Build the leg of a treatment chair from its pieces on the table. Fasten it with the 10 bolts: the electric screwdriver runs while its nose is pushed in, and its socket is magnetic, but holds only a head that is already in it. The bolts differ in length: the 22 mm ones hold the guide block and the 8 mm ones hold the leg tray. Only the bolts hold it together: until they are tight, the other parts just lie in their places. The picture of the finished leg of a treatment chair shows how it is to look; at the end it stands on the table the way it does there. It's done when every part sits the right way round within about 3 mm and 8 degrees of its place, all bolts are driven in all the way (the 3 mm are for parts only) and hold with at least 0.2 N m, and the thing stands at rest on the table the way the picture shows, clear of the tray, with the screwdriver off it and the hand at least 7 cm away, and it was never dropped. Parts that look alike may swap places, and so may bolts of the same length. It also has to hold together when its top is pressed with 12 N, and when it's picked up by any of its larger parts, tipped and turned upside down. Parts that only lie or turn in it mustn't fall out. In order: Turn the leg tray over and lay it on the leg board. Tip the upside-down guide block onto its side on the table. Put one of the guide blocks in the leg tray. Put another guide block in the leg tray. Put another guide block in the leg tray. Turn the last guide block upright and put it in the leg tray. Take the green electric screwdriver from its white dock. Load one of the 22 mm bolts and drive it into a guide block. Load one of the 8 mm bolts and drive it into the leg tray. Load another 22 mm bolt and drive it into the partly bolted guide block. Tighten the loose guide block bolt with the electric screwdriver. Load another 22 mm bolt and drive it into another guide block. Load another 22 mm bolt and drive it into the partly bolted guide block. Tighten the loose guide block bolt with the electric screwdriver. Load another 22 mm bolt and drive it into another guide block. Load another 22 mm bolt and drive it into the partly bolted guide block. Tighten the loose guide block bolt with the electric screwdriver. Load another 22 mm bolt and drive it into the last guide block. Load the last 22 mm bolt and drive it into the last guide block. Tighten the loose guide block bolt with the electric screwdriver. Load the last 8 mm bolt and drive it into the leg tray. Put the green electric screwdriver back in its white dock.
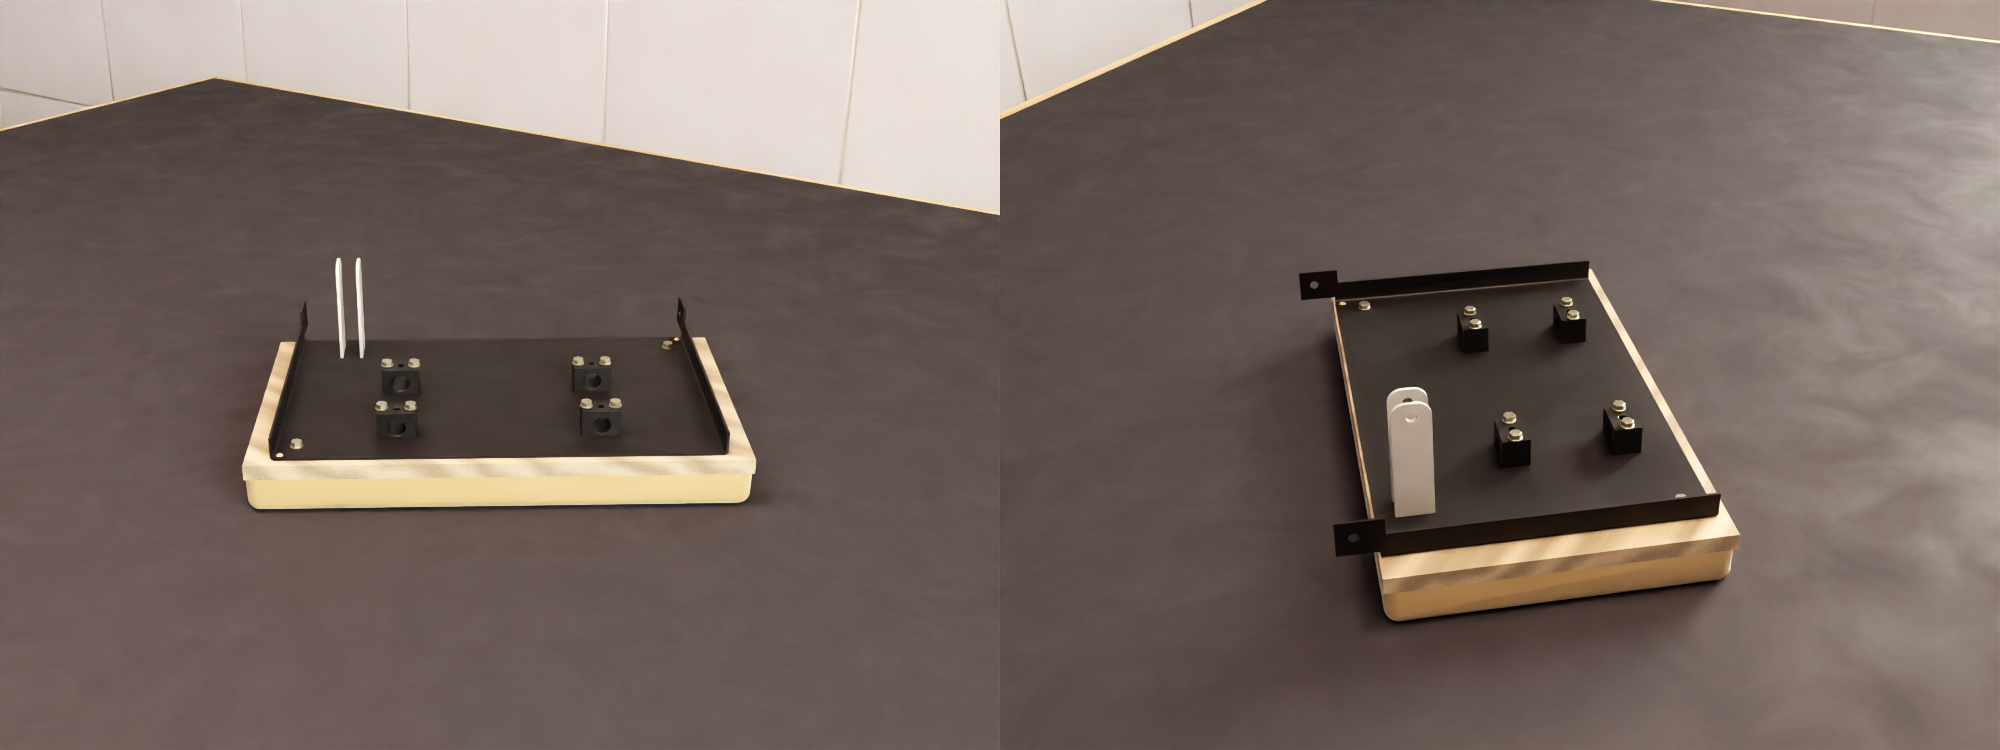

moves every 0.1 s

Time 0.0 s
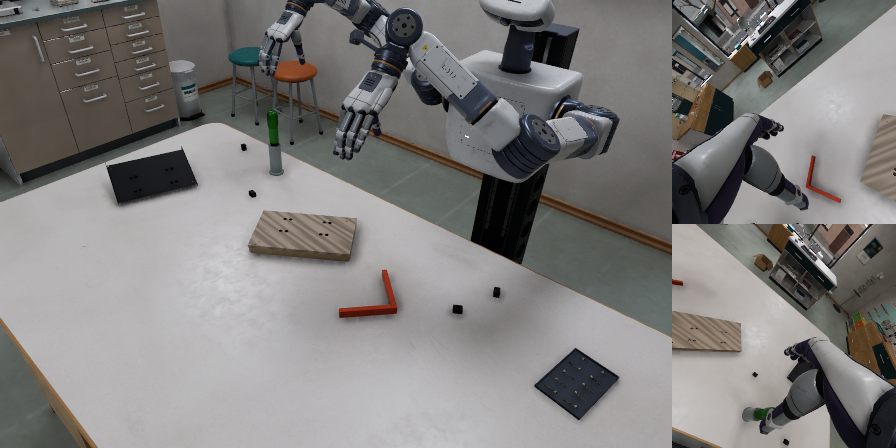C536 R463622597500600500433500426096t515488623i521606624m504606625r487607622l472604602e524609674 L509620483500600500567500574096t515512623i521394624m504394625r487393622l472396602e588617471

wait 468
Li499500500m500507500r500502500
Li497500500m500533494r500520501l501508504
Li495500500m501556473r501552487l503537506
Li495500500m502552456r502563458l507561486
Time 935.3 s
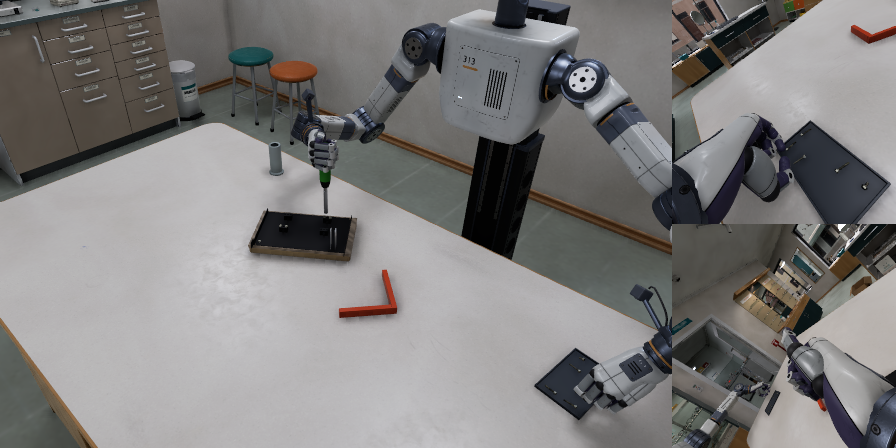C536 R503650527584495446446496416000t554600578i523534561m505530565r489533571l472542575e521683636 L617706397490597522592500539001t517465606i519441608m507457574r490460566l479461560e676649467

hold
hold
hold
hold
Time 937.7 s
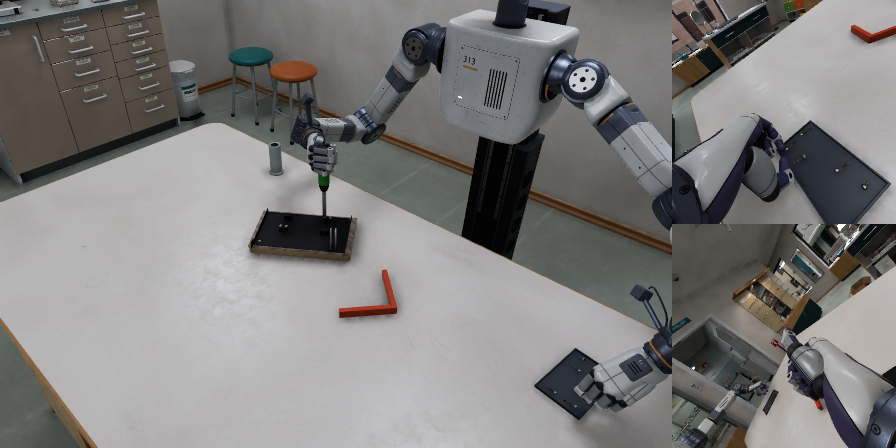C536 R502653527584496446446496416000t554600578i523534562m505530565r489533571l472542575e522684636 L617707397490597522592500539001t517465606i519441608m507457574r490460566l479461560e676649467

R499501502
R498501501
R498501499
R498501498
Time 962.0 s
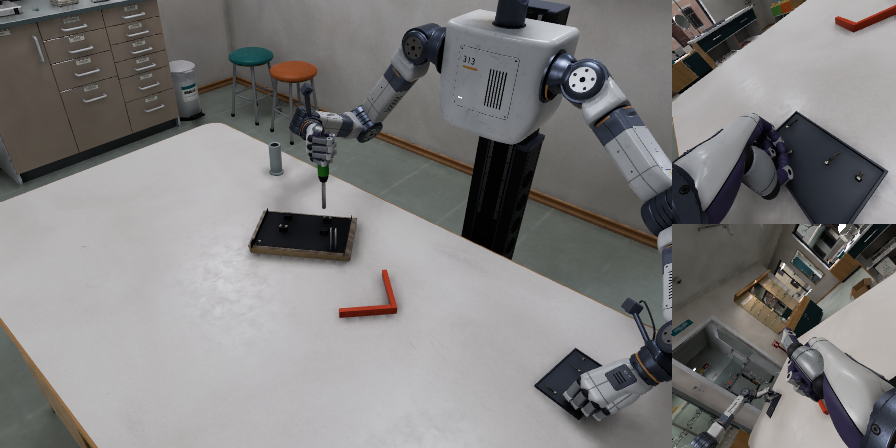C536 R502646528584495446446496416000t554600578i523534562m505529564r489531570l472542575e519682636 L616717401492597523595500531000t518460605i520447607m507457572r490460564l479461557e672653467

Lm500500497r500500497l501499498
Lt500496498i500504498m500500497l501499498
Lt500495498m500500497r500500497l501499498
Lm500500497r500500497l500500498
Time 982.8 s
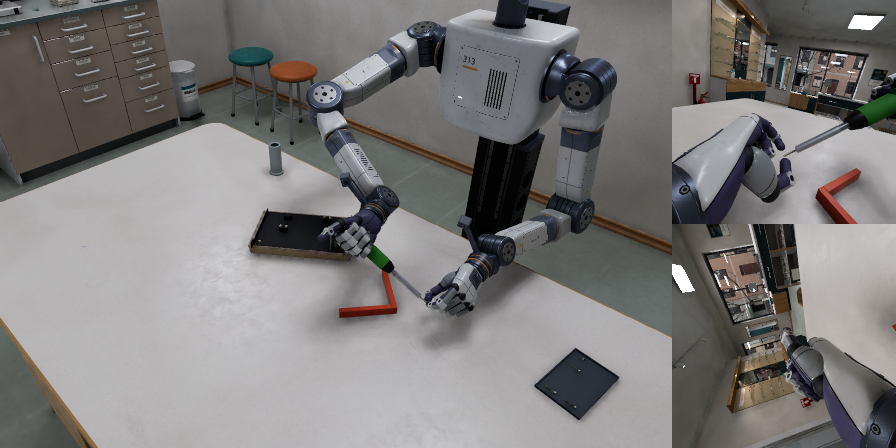C536 R507655452510442420430553452000t554600578i523534562m505529564r489531569l472542575e490637566 L545700447417552481503539592005t517468606i518439608m507456574r490460566l479461560e651695529

hold
hold
hold
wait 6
R499498501 L501499500
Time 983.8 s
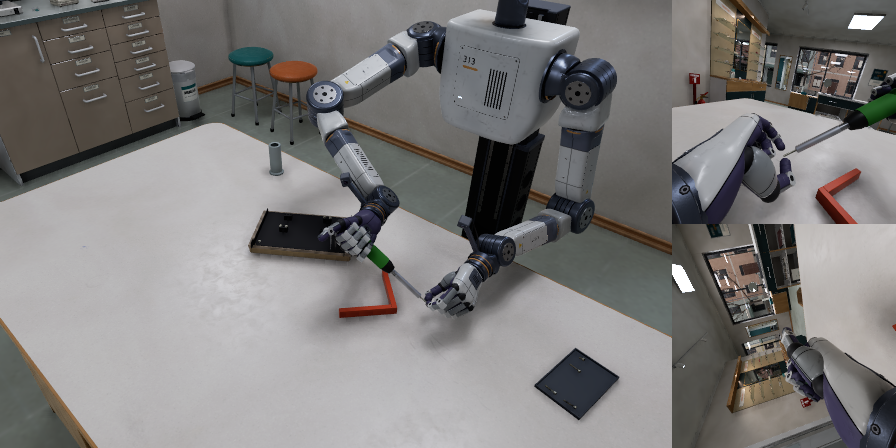C536 R507655452510442420430553452000t554600578i523534562m505529564r489531569l472542575e490637566 L545700447417552481503539592005t517468606i518439608m507456574r490460566l479461560e651695529

R496495502 L504498501
R491492504 L508497502499500499500
R485488507501499501500 L511495503499501499500
R477485512502498505500 L505492506497505497500
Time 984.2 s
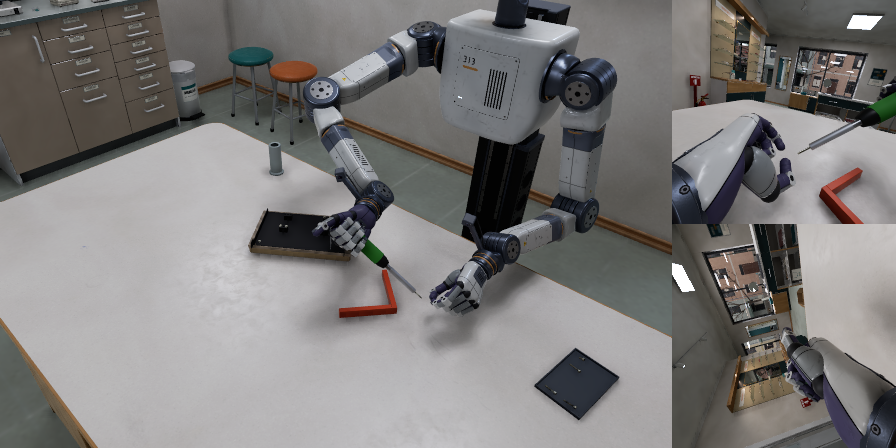C536 R503652454511442419430553452000t554600578i523534562m505529564r489531569l472542575e488635569 L548699448417553481504539592005t517468606i518439608m507456574r490460566l479461560e654695529

R467482519503497512500 L490490512493511492500
R460483524505496518500e476472535 L475489517489516487500t500499500i500501500e514489451
R454482528506495521500 L463488522486520484500t501494498i501505498m500500499r500500499l500500499
R452482529506494523500e480467541 L459488524484522482500t502489495i502511494m500500497r500500497l501500497
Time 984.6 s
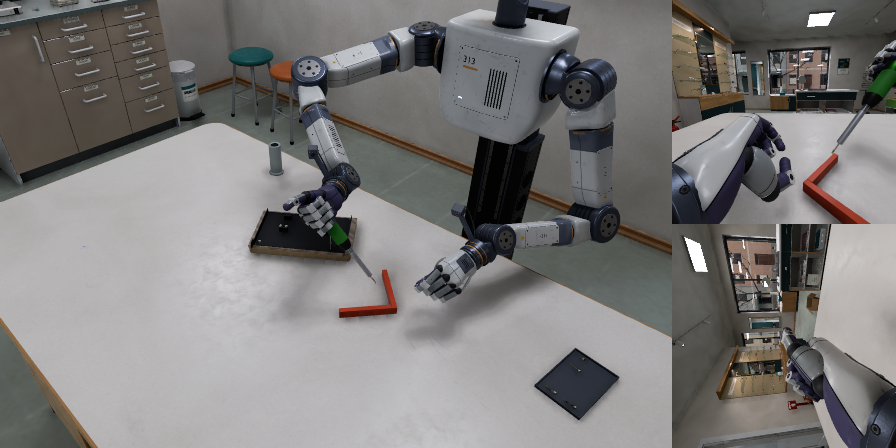C536 R488646464529452417422538451000t554600578i523534562m505529564r489531569l472542575e479626582 L538695455424564490531550581001t518465605i518442607m507456573r490460565l479461559e659691513

R453482530506494523500 L460489524484523481500t502485492i503514492
R454482530507494524500e487470538 L466491522483523481500t501489495i502510495m500500497r500500497
R454483531507494523500 L478497519483523481500t499505503i499494505m499500503r500500502l500500502e490468436
R454481530507493524500 L488501516483522481500m499500502r500500502l500500502
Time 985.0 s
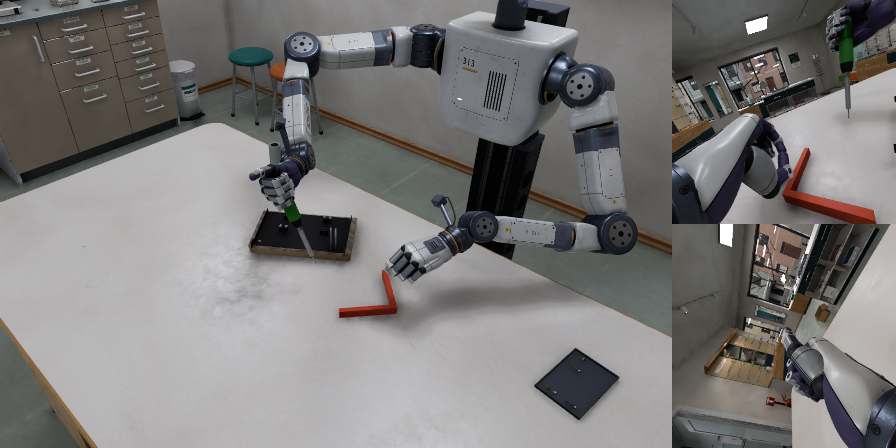C536 R473641474546469417417520447000t554600578i523534562m505529564r489531569l472542575e474615597 L527693463438578493561553558000t518459603i520447604m507456571r490460563l479461557e654682488

R454479530506493524500 L495503514483522481500t499506503
R459483528506494522500e498483524 L498507515483521481500m500500501r500500502l500500501
R467486522505496517500 L499507514483521481500r500500501
R478490515504497512500 L500507512483522481500
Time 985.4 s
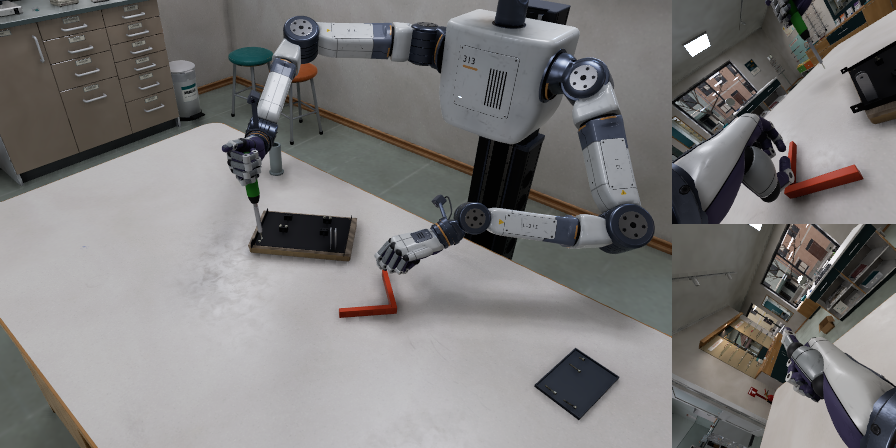C536 R456635485558491419419499441000t554600578i523534562m505529564r489531569l472542575e473607606 L527696469460591487588542521001t517465606i519442608m506456574r490460566l479461559e651667472

R490495507502498507500 L506508508483522480500m500500501
L513508502484522480500
L520509497484522480500
L524510493485522480500
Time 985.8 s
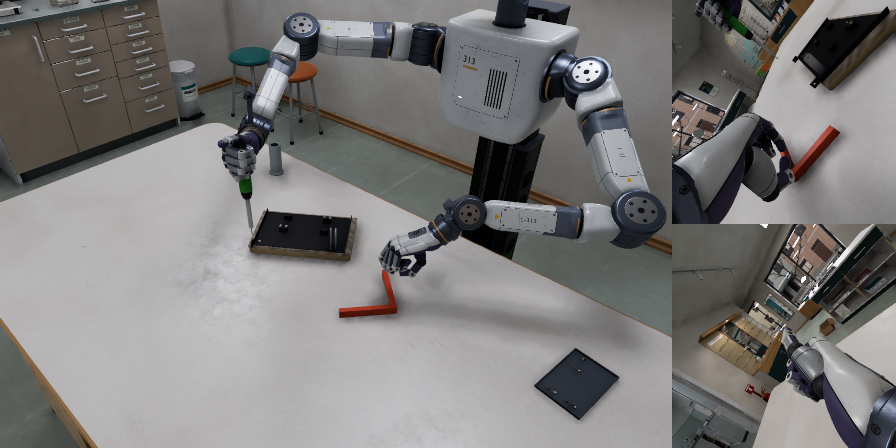C536 R455634486560494420420496440000t554600578i523534562m505529564r489531569l472542575e473605607 L532699469477594477597521490001t517465606i519441608m506457574r490460566l479461560e647653461

L527511492485521479500
R500499500501500501500 L528511492485521479500
L529510491486522479500
L532508489488522479500
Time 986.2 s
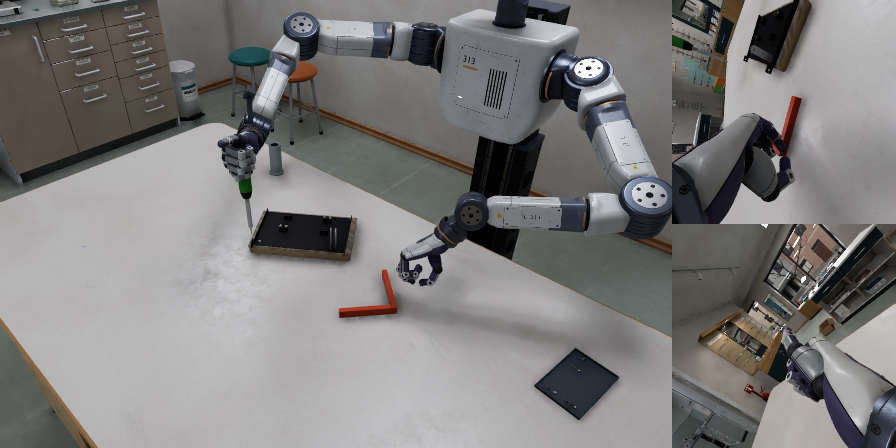C536 R455634486560495420420496440000t554600578i523534562m505529564r489531569l472542575e473605607 L543704466494592461592489461001t517465606i519441608m506457574r490460566l479461560e646642456

L538505484490523478500
L545502481492523477500
L549500479494523477500
L552499478495523477500
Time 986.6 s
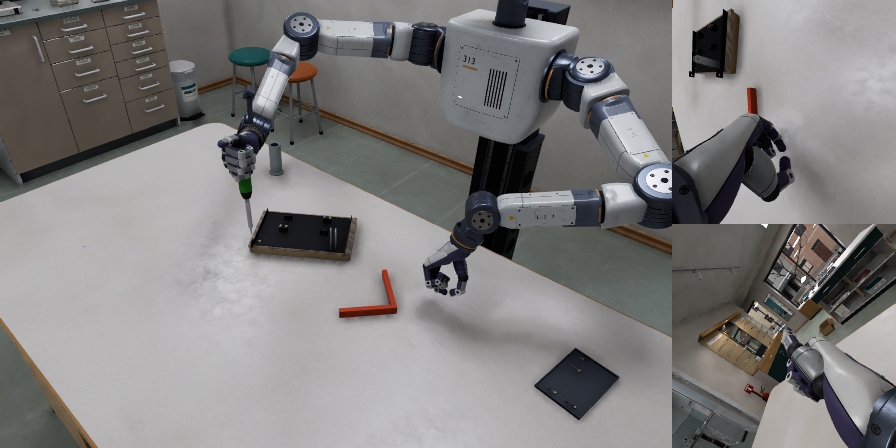C536 R455634486560495420420496440000t554600578i523534562m505529564r489531569l472542575e473605607 L563705457508586449564456437001t517465606i519441608m506457574r490460566l479461560e649634453

L552498478496523477500
L552495480498522478500e514482498
L553491483502521480500
L555488486506519481500
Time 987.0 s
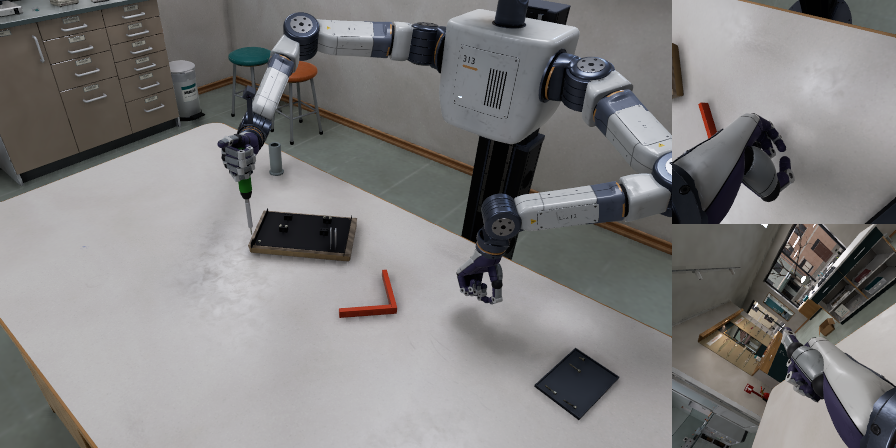C536 R455634486560495420420496440000t554600578i523534562m505529564r489531569l472542575e473605607 L583702449516582445529443423001t517465606i519441608m506457574r490460566l479461560e656627452

L556487488509518482500
L555485489510518482500
L555485490512518483500
L555483494514518486500
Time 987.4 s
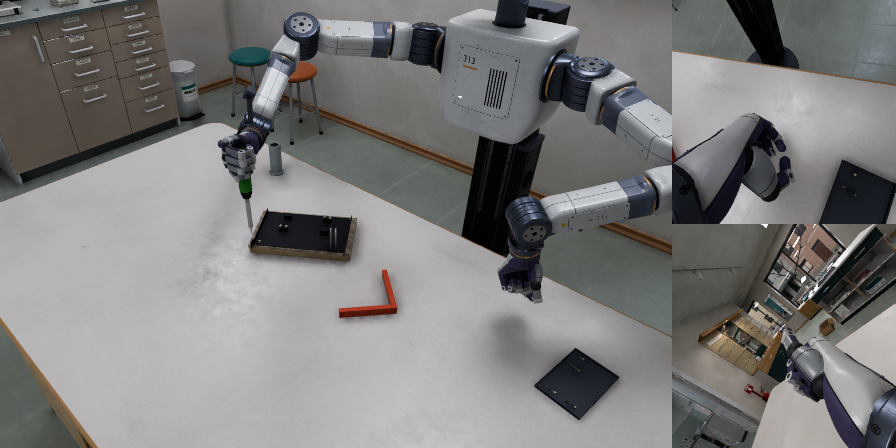C536 R455634486560495420420496440000t554600578i523534562m505529564r489531569l472542575e473605607 L602698446521584451500450414001t517465606i519441608m506457574r490460566l479461560e665622454

L555482501519517490500
L554480508524516493500
L553479512527515495500
L550480513526513496500
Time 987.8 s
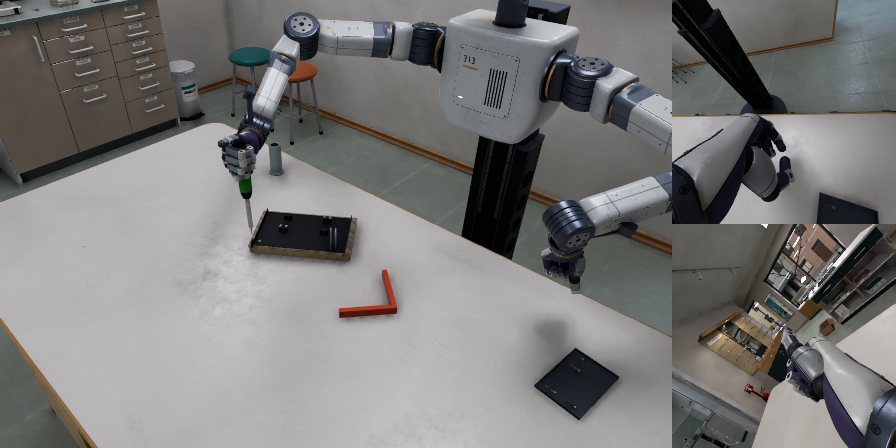C536 R455634486560495420420496440000t554600578i523534562m505529564r489531569l472542575e473605607 L626689450521595476473482405001t517465606i519441608m506457574r490460566l479461560e678618458

L541484510521511496500
L528490507515507497500
L514495503508504498500
hold
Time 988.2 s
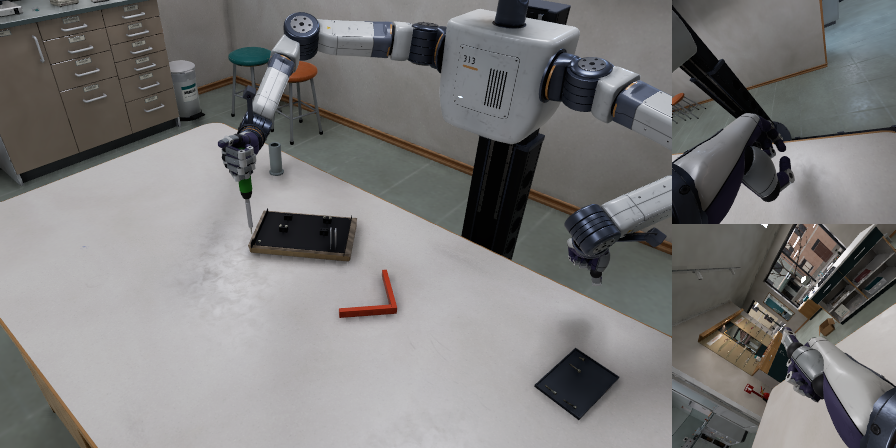C536 R455634486560495420420496440000t554600578i523534562m505529564r489531569l472542575e473605607 L635686453522597492464500407001t517465606i519441608m506457574r490460566l479461560e684617461

hold
hold
hold
B500504495
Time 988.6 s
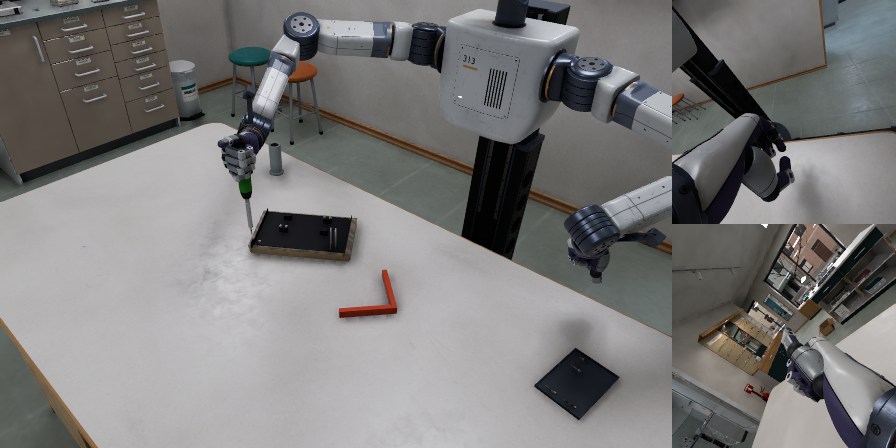C536 R455634486560495420420496440000t554600578i523534562m505529564r489531569l472542575e473605607 L635686453522597492464500407001t517465606i519441608m506457574r490460566l479461560e684617461

B500514484
B500527468
B499540452
B498550440
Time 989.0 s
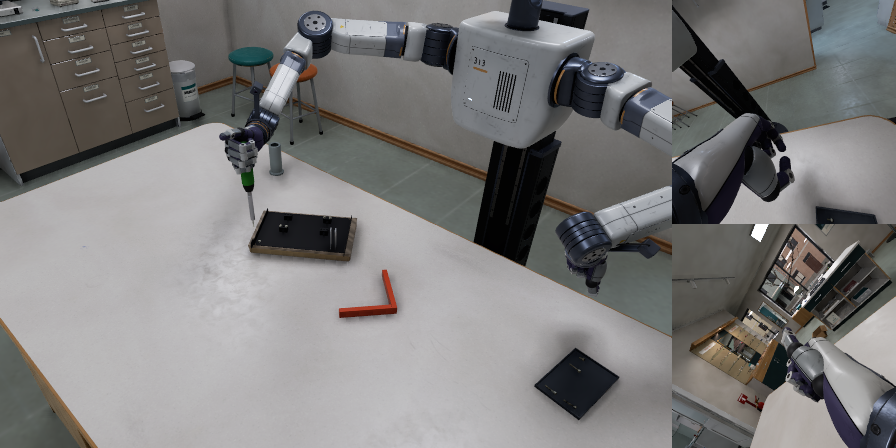C536 R454634495551495414414496449000t554600578i523534562m505529564r489531569l472542575e483605612 L630686443522597489454500411001t517465606i519441608m506457574r490460566l479461560e680617449

B495557433
B492559431
B490558431
B487552437
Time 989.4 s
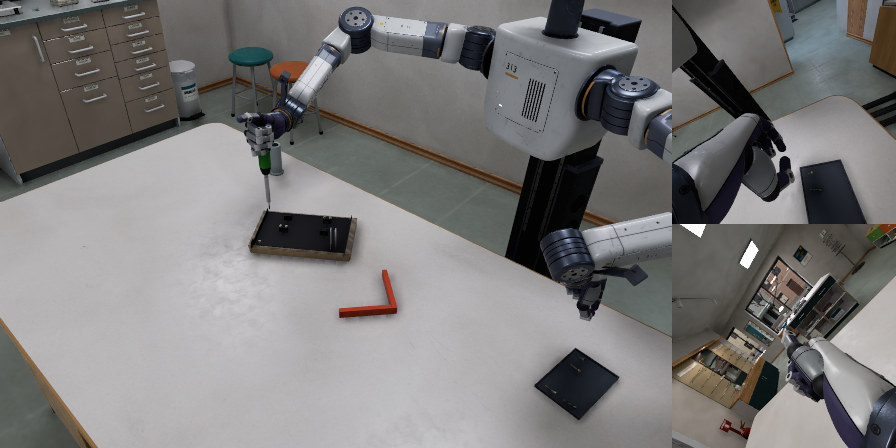C536 R460634513532495405405496468000t554600578i523534562m505529564r489531569l472542575e511605622 L621686426519597485437500422001t517465606i519441608m506457574r490460566l479461560e671617422

B486543445
B489532458
B493520474
hold
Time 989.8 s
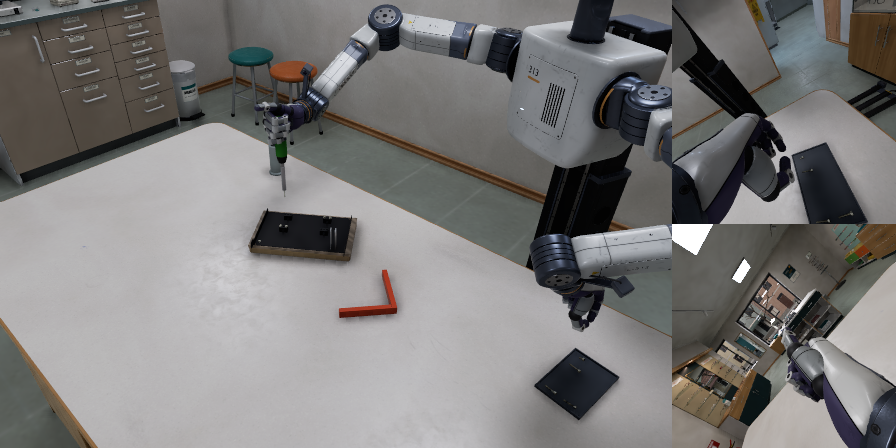C536 R466634524521495402402496479000t554600578i523534562m505529564r489531569l472542575e531605627 L617686420517597483429500429001t517465606i519441608m506457574r490460566l479461560e664617408

hold
hold
hold
hold
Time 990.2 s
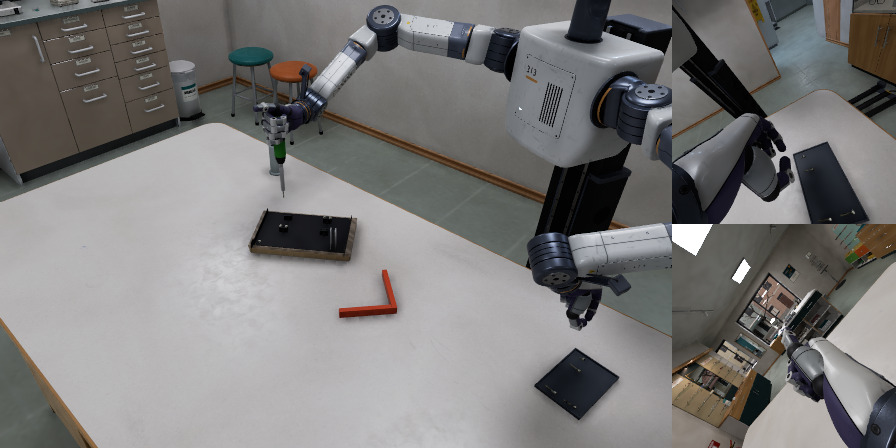C536 R465634525522495403402496478000t554600578i523534562m505529564r489531569l472542575e531605627 L616686421517597483429500429001t517465606i519441608m506457574r490460566l479461560e664617408

hold
hold
hold
hold
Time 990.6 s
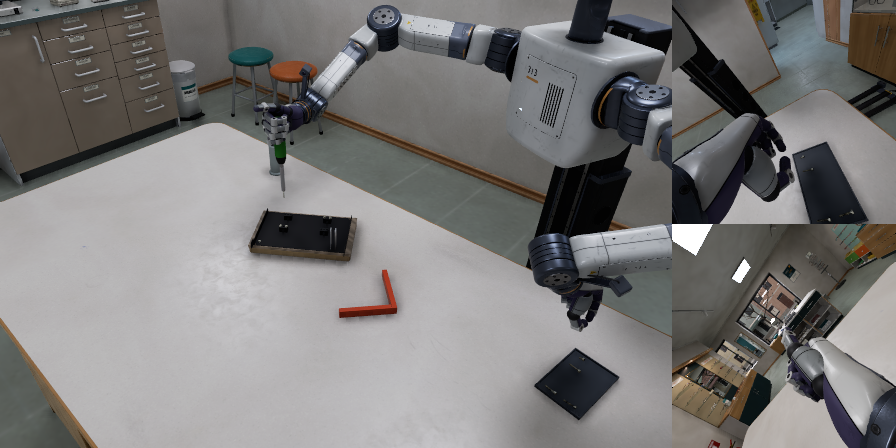C536 R465634524522495403402496478000t554600578i523534562m505529564r489531569l472542575e531605627 L617686420517597483429500429001t517465606i519441608m506457574r490460566l479461560e664617408

hold
L501500500
hold
L500500500
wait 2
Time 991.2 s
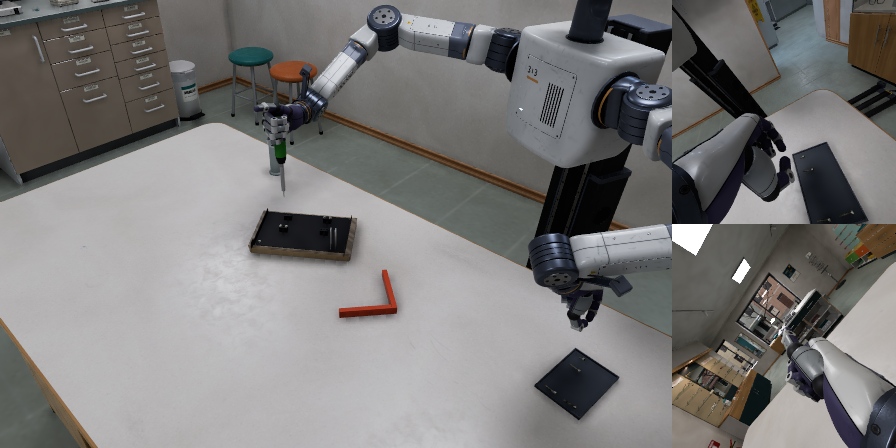C536 R465634524522495403402496478000t554600578i523534562m505529564r489531569l472542575e531605627 L617686420517597483429500429001t517465606i519441608m506457574r490460566l479461560e664617408

hold
hold
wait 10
R501501500 L501503500
R501506500 L501511500
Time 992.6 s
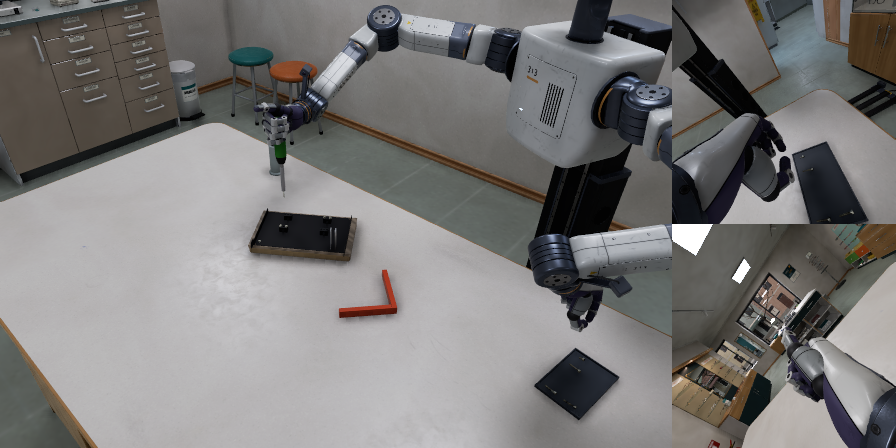C536 R466635524522495403402496478000t554600578i523534562m505529564r489531569l472542575e531605627 L617687420517597483429500429001t517465606i519441608m506457574r490460566l479461560e664617408

R501514500e500514501 L500521500
R500523500 L499531500e492508500
R499528500e498521497 L499536500
R499522499500501501500 L500534500e489505500
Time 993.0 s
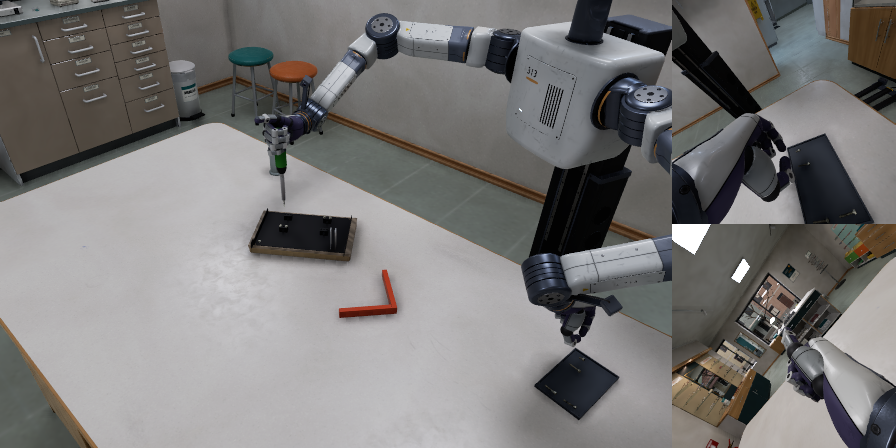C536 R465643524522495403402496478000t554600578i523534562m505529564r489531569l472542575e531610626 L616699420517597483429500429001t517465606i519441608m506457574r490460566l479461560e661621408

R501520500 L501530500
L500520500
L501515501
L501507500
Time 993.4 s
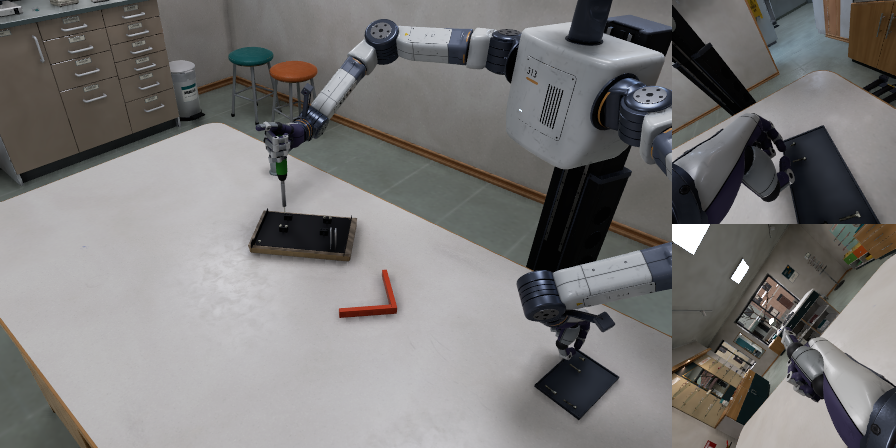C536 R465647524521495402402496479000t554600578i523534562m505529564r489531569l472542575e531614625 L617706420517597483429500429001t517465606i519441608m506457574r490460566l479461560e658623408

hold
hold
L500500500
hold
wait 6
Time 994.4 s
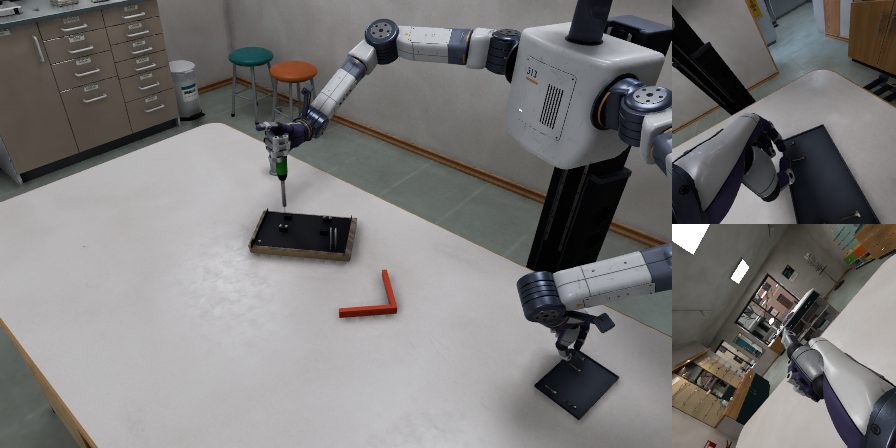C536 R465647524521495402402496479000t554600578i523534562m505529564r489531569l472542575e531614625 L616707420517597483429500429001t517465606i519441608m506457574r490460566l479461560e658623408

hold
hold
hold
hold
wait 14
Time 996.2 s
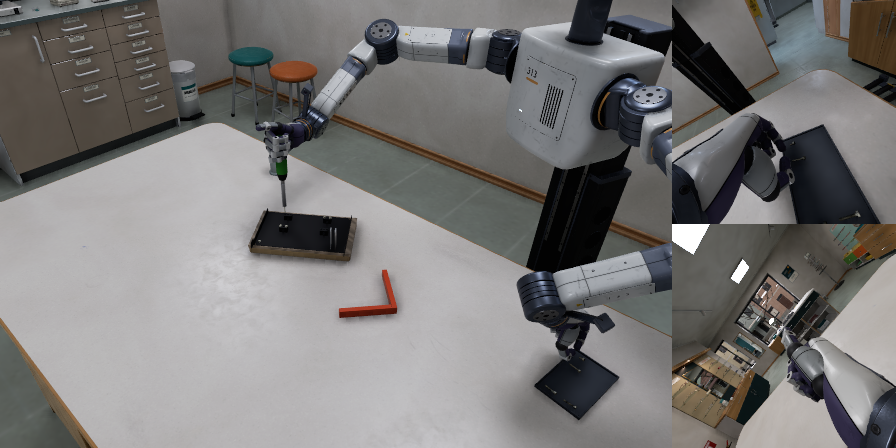C536 R465647524521495402402496479000t554600578i523534562m505529564r489531569l472542575e531614625 L616707420517597483429500429001t517465606i519441608m506457574r490460566l479461560e658623408

hold
hold
hold
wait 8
R501500500
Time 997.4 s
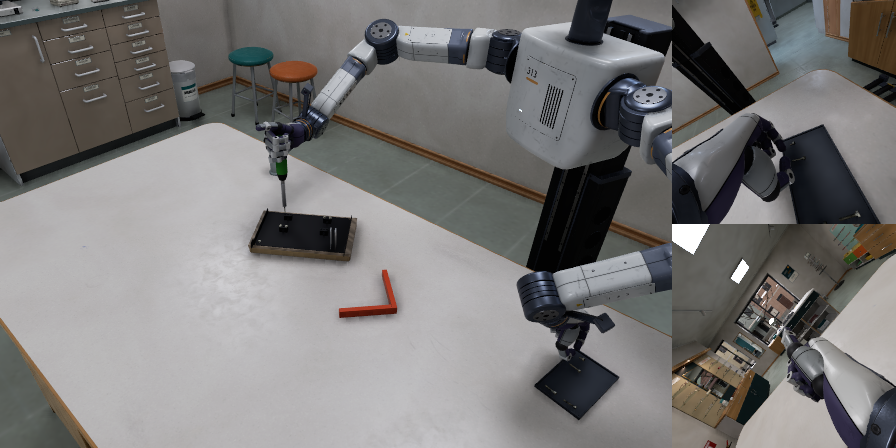C536 R465647524521495402402496479000t554600578i523534562m505529564r489531569l472542575e531614625 L616707420517597483429500429001t517465606i519441608m506457574r490460566l479461560e658623408

R500502500
R500504500
hold
R501502499501500500500
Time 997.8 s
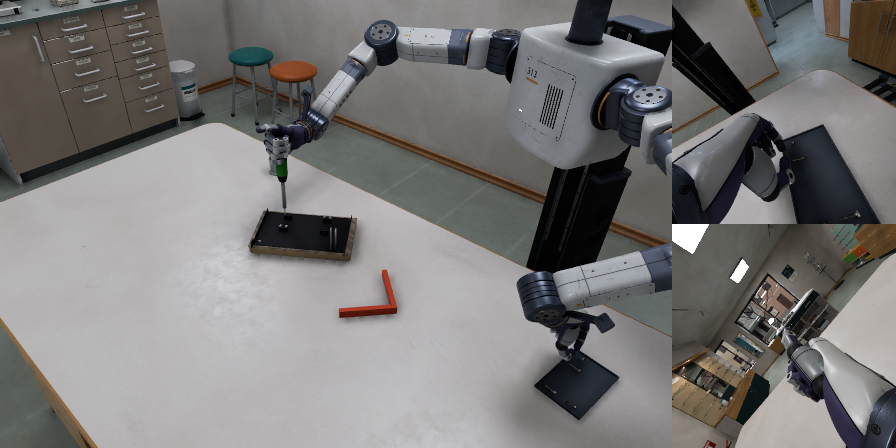C536 R465648524521495402402496479000t554600578i523534562m505529564r489531569l472542575e530615625 L616707420517597483429500429001t517465606i519441608m506457574r490460566l479461560e658623408

R501500500
R501501500
R500500501
hold
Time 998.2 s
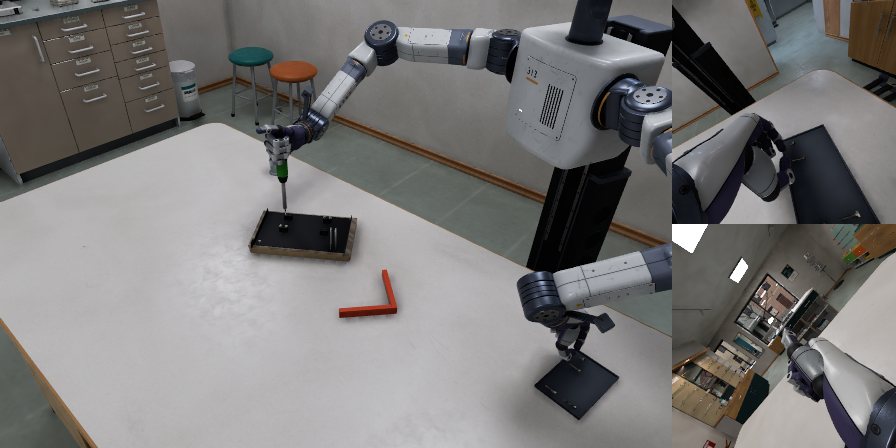C536 R466648524521495402402496479000t554600578i523534562m505529564r489531569l472542575e530615625 L616707420517597483429500429001t517465606i519441608m506457574r490460566l479461560e658623408

R500500500
R500501500
hold
hold
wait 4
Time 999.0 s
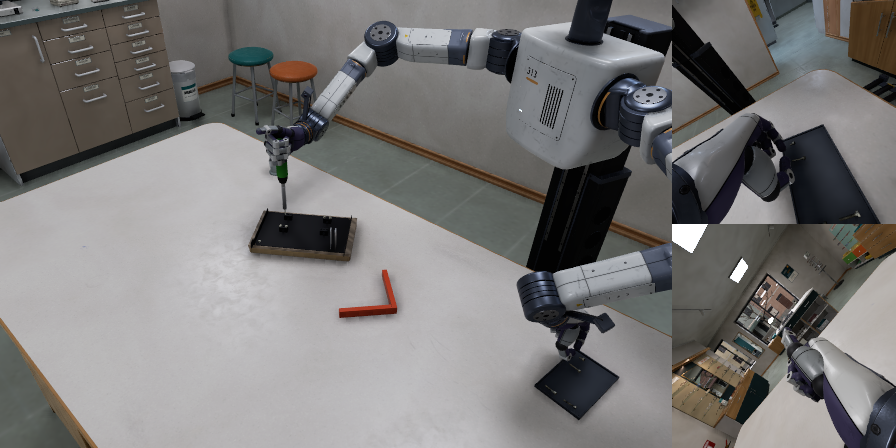C536 R466649524521495402402496479000t554600578i523534562m505529564r489531569l472542575e530615625 L616707420517597483429500429001t517465606i519441608m506457574r490460566l479461560e658623408

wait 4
R500499500
hold
hold
hold
R500501500
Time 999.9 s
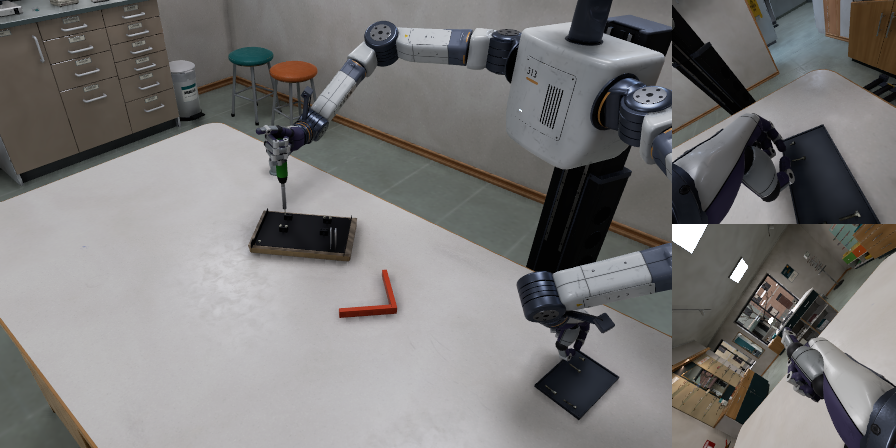C536 R465649524521495402402496479000t554600578i523534562m505529564r489531569l472542575e530615625 L616707420517597483429500429001t517465606i519441608m506457574r490460566l479461560e658623408

R500504500
R500506500
R500506500
hold
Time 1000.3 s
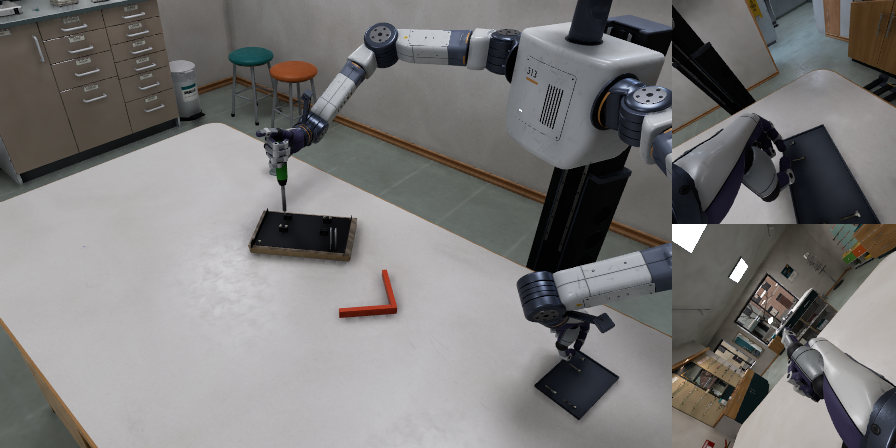C536 R465651524521495402402496479000t554600578i523534562m505529564r489531569l472542575e530616624 L616707420517597483429500429001t517465606i519441608m506457574r490460566l479461560e658623408

R500501500
hold
hold
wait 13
R501500499
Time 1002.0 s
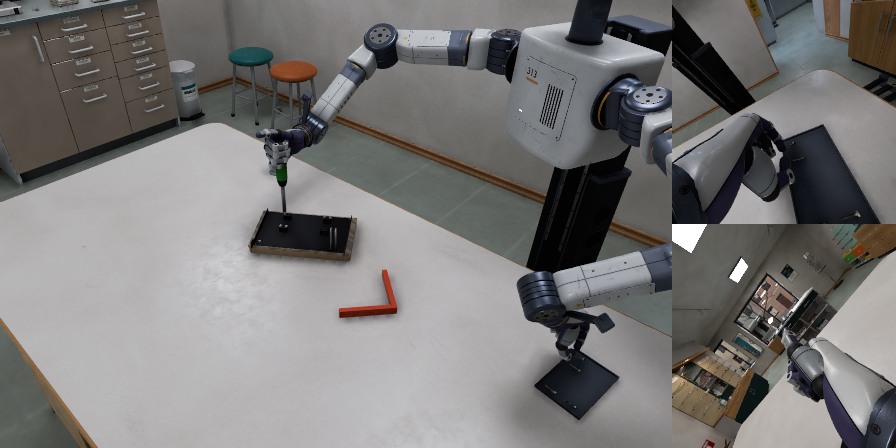C536 R465651525521495402402496479000t554600578i523534562m505529564r489531569l472542575e530617624 L616707420517597483429500429001t517465606i519441608m506457574r490460566l479461560e658623408

hold
hold
R501499500
R501500501
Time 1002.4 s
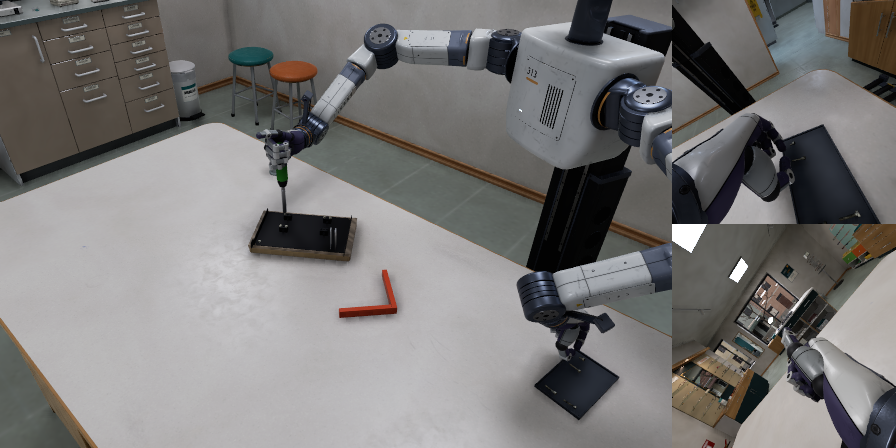C536 R465652524521495402402496479000t554600578i523534562m505529564r489531569l472542575e530617624 L616707420517597483429500429001t517465606i519441608m506457574r490460566l479461560e658623408

hold
R499500501
hold
R499500499
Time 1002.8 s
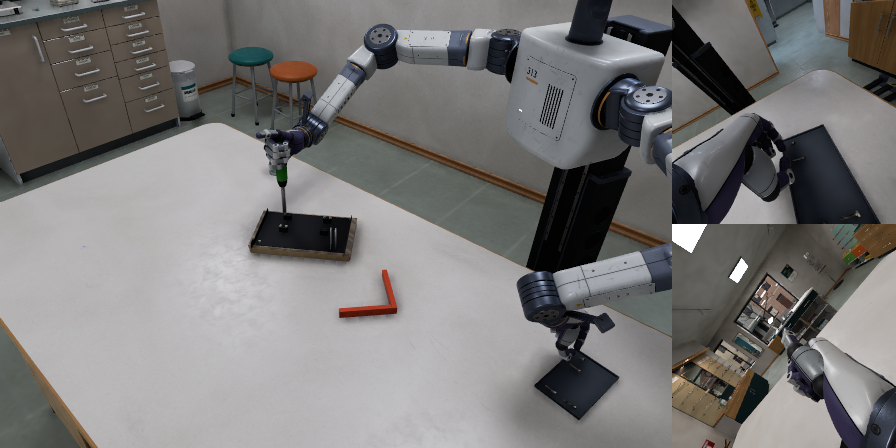C536 R465652525521495402402496479000t554600578i523534562m505529564r489531569l472542575e530617624 L616707420517597483429500429001t517465606i519441608m506457574r490460566l479461560e658623408

R500500498501500499500
hold
R501500499
R502499500
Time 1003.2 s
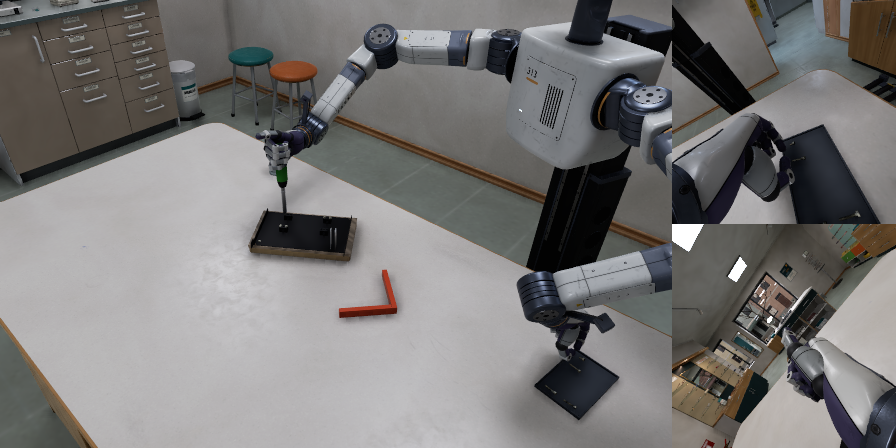C536 R465652524521495402402497479000t554600578i523534562m505529564r489531569l472542575e530617624 L616707420517597483429500429001t517465606i519441608m506457574r490460566l479461560e658623408

hold
R501499501
hold
R499500500
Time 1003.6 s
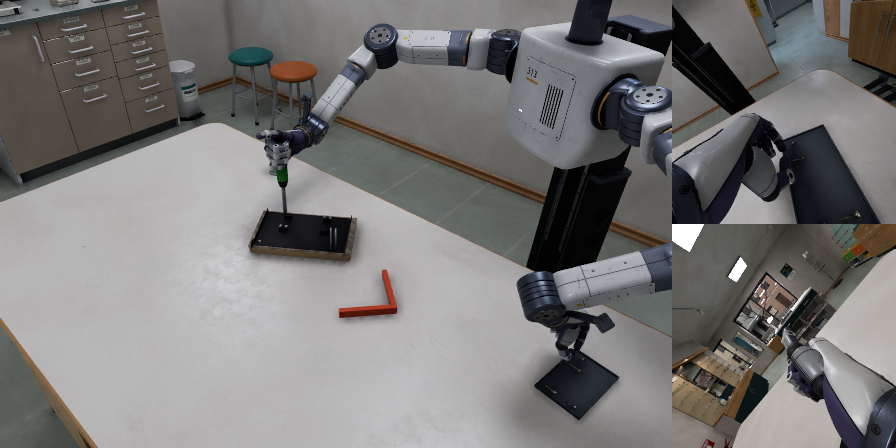C536 R465652524521495402402497479000t554600578i523534562m505529564r489531569l472542575e530617624 L616707420517597483429500429001t517465606i519441608m506457574r490460566l479461560e658623408

hold
hold
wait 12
R500501500499500500500
R500503500
